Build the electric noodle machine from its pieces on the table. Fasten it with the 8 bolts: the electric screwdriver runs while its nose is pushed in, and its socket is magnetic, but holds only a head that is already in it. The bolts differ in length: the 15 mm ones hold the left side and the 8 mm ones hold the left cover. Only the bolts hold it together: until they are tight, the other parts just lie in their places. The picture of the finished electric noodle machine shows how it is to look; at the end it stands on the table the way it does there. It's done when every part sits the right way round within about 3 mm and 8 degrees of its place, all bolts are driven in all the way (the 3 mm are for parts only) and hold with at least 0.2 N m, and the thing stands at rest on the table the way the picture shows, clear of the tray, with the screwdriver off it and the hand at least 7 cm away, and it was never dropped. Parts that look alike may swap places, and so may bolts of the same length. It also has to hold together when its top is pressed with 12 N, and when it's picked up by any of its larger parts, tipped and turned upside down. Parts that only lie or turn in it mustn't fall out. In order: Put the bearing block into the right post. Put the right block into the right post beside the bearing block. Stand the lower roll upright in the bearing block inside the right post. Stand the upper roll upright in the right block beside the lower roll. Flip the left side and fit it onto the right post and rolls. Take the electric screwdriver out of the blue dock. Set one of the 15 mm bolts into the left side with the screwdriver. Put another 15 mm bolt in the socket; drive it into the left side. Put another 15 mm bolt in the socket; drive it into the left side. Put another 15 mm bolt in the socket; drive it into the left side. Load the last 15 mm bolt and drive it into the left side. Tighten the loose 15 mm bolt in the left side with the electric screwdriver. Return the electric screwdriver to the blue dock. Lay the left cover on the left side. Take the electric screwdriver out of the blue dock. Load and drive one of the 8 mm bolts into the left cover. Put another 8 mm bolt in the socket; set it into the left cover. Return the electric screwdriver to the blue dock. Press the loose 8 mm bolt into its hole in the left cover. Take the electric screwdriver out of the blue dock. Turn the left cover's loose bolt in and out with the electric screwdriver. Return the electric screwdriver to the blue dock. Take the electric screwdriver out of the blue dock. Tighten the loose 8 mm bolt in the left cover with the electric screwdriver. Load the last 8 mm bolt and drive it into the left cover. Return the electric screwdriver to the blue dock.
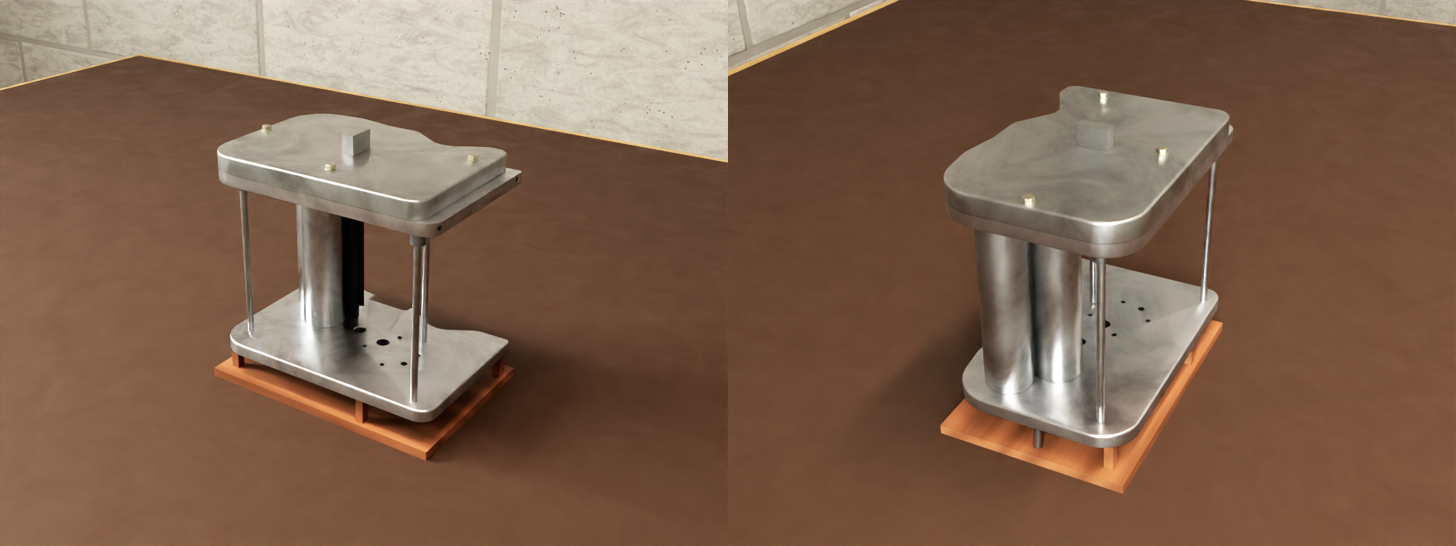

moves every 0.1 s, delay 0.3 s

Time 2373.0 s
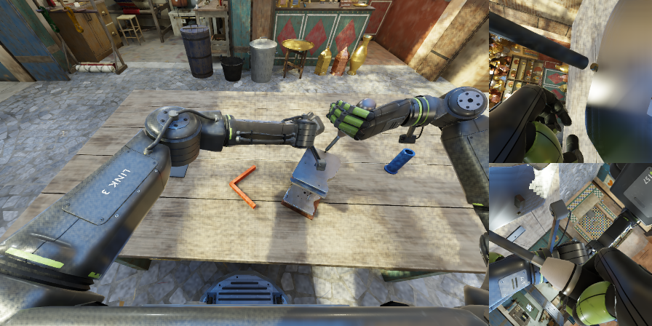C550 R554566341427506569435526429000t515542623i521549625m504545622r488547622l472551609e619585262 L552608370487579559413520454005t518467607i518439608m507456574r490460566l479461559e466556309 E500550

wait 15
Rl499500500
hold
hold
Rl501500500
hold
hold
Ri497473485
hold
hold
Rt508523490
Ri497473485
hold
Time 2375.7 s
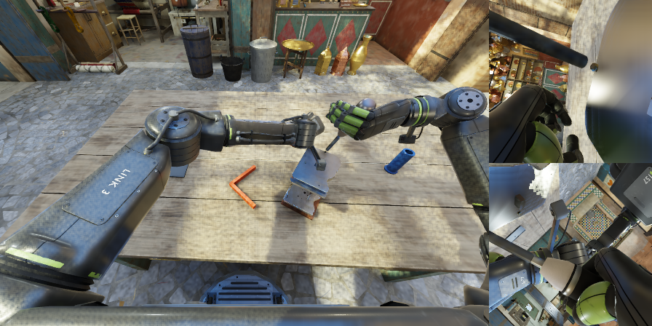C550 R554566341427506569435526429000t516542623i521549625m504545622r488547622l472551609e619585262 L552608370487579559413520454005t518467607i518439608m507456574r490460566l479461559e466556309 E500550

Ri497473484
Rt507523490i497472484
Ri497473484m500498499
hold
hold
Rt508524489
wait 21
Rl501500500
R499497498500499500500
R498496498
R498496499
hold
Rl499500500
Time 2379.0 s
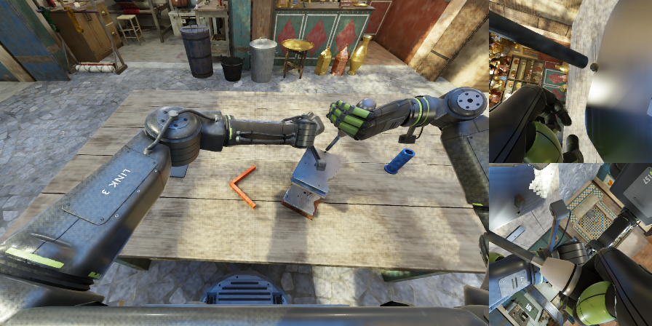C550 R554566341427506568435526428000t515542623i521549625m504545622r488547622l473551609e619585262 L552608370487579559413520454005t518467607i518439608m507456574r490460566l479461559e466556309 E500550

hold
hold
Rl501500500
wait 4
Rl499500500
hold
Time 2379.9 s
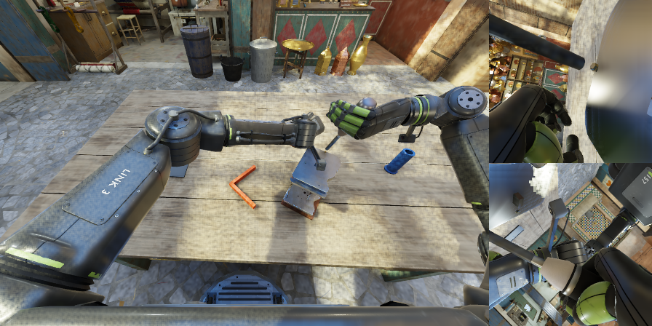C550 R554565341427505568435526428000t515542623i521549625m504545622r488547622l472552609e619585262 L552608370487579559413520454005t518467607i518439608m507456574r490460566l479461559e466556309 E500550

hold
Rl501500500
hold
hold
hold
hold
Rl499500500
hold
hold
Rl501499500
hold
hold
hold
hold
hold
hold
hold
Rl499500500
hold
hold
Rl501499500
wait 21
Rl500499500
hold
hold
hold
Rl501499500
hold
hold
Rl500498499
hold
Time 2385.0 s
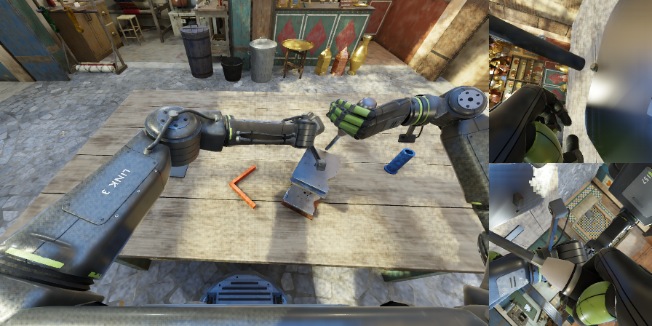C550 R554565341427505568435526428000t515542623i521549625m504545622r488547622l472551610e619585262 L552608370487579559413520454005t518467607i518439608m507456574r490460566l479461559e466556309 E500550

hold
Rl501500500
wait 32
R499500497
R498503495
Rl499500500e498506497
R499500498500500500500
hold
Rl501499500
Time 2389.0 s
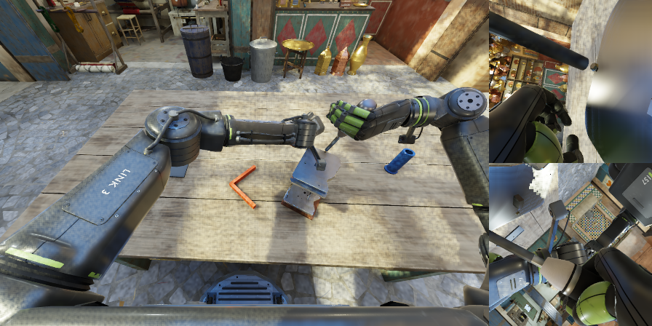C550 R554566340427506568435526428000t515542623i521549625m504545622r488547622l472550609e619585261 L552608370487579559413520454005t518467607i518439608m507456574r490460566l479461559e466556309 E500550

R498498498l502499500
hold
hold
hold
